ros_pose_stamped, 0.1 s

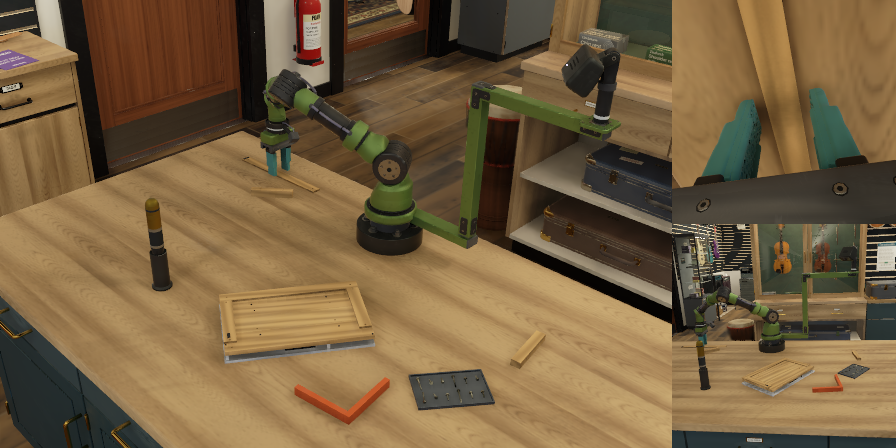R -39 -473 22, 0 0 -100, 100 2 0, 41. Camera 1329 1145 1051, -61 -61 -50, -71 70 0
pose: {position: {x: -0.0391, y: -0.4730, z: 0.0216}, orientation: {x: -0.700, y: -0.714, z: -0.003, w: 0.000}}
gripper: {position: 0.0411}

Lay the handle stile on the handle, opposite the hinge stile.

pose: {position: {x: -0.0391, y: -0.4730, z: 0.0176}, orientation: {x: -0.700, y: -0.714, z: -0.003, w: 0.000}}
